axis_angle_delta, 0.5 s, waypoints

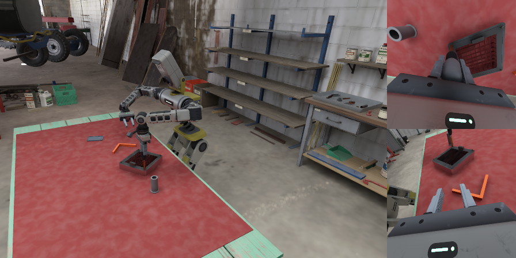R 345 -176 139, 18 90 -40, 98 -19 0, 40. L 469 290 166, 0 0 -100, -10 -99 0, 34. Base. Camera 1048 1488 894, -57 -72 -40, -79 61 3

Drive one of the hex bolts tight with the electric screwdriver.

right position: 0.1 0.0 0.0; rotation: -0.62 0.69 -0.38 0.3
left position: 0.0 0.0 -0.8; rotation: -0.90 0.44 0.02 0.4; gripper: 2.4
base: 0.0 0.0 0.0
